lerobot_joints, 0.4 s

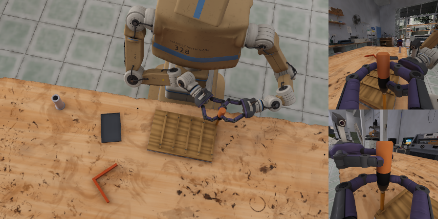R joints 37 4 -87 112 35 -38 108, 362 160 149, 63 78 -6, 78 -63 -1, 23, tips 0 -20 130, 0 20 130. L joints 4 35 14 127 -62 19 143, 358 159 192, 36 -93 0, -93 -36 0, 23, tips 0 20 144, 0 -19 145. Torso joints 387. Base. Camera 995 -35 1742, -37 -4 -93, -16 99 2
{"right_j1.pos": 36.7, "right_j2.pos": 4.4, "right_j3.pos": -87.2, "right_j4.pos": 111.5, "right_j5.pos": 34.9, "right_j6.pos": -38.1, "right_j7.pos": 107.8, "right_grip.pos": 18, "right_thumb_x.pos": 0.0, "right_thumb_y.pos": -19.8, "right_thumb_z.pos": 129.9, "right_index_x.pos": 0.0, "right_index_y.pos": 19.5, "right_index_z.pos": 129.9, "left_j1.pos": 3.5, "left_j2.pos": 34.7, "left_j3.pos": 14.2, "left_j4.pos": 126.7, "left_j5.pos": -61.9, "left_j6.pos": 19.3, "left_j7.pos": 142.7, "left_grip.pos": 18, "left_thumb_x.pos": 0.0, "left_thumb_y.pos": 20.4, "left_thumb_z.pos": 144.5, "left_index_x.pos": 0.0, "left_index_y.pos": -19.3, "left_index_z.pos": 144.7, "t1.pos": 387.4, "forward.pos": 0.0, "left.pos": 0.0, "turn_left.pos": 0.0}

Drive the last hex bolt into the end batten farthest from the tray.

{"right_j1.pos": 36.6, "right_j2.pos": 4.2, "right_j3.pos": -87.3, "right_j4.pos": 111.1, "right_j5.pos": 34.9, "right_j6.pos": -38.0, "right_j7.pos": 107.9, "right_grip.pos": 6, "right_thumb_x.pos": 0.0, "right_thumb_y.pos": -2.2, "right_thumb_z.pos": 119.0, "right_index_x.pos": 0.0, "right_index_y.pos": -6.5, "right_index_z.pos": 113.8, "left_j1.pos": 3.3, "left_j2.pos": 34.7, "left_j3.pos": 14.1, "left_j4.pos": 126.7, "left_j5.pos": -61.9, "left_j6.pos": 19.3, "left_j7.pos": 142.4, "left_grip.pos": 7, "left_thumb_x.pos": 0.0, "left_thumb_y.pos": -3.6, "left_thumb_z.pos": 133.5, "left_index_x.pos": 0.0, "left_index_y.pos": 16.4, "left_index_z.pos": 125.8, "t1.pos": 387.2, "forward.pos": 0.1, "left.pos": 0.1, "turn_left.pos": 0.0}
